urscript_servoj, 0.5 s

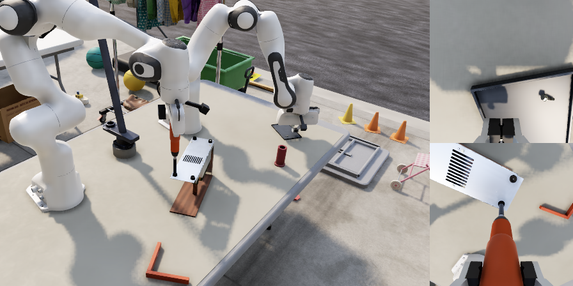R joints 0 -27 28 140 14 64 -29, 423 -150 353, 2 1 -100, 74 -67 1, 35. L joints -38 30 3 129 -5 22 -77, 501 659 32, 0 0 -100, -72 -69 0, 2. Camera 1164 -1007 1012, -48 70 -53, 80 59 6
servoj([-0.0066, -0.4719, 0.4817, 2.4433, 0.2405, 1.1205, -0.5116]) # right
rq_move(145) # right
servoj([-0.6637, 0.5248, 0.0606, 2.2439, -0.0866, 0.3767, -1.3409]) # left
rq_move(250) # left

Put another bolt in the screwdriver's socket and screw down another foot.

servoj([-0.0048, -0.4744, 0.4831, 2.4451, 0.2401, 1.1255, -0.5083]) # right
rq_move(255) # right
rq_move(255) # left
